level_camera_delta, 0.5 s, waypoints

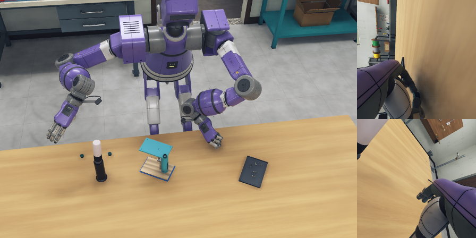R -448 1174 1052, -40 91 11, -33 -3 -94, 96, tips 15 -12 123, 21 105 125, 4 106 125, -13 106 122. L 233 1356 1159, 73 67 9, -14 2 99, 4, tips 18 -33 106, 18 -59 107, 6 -45 62, -10 -43 56. Base. Camera 1362, 2 72 69, 100 -3 0

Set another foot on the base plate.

R501500500t500500500i500501500m500500500r500500500 L496498498491500550497t500496499i501505498m500500501r500501500 B500500500
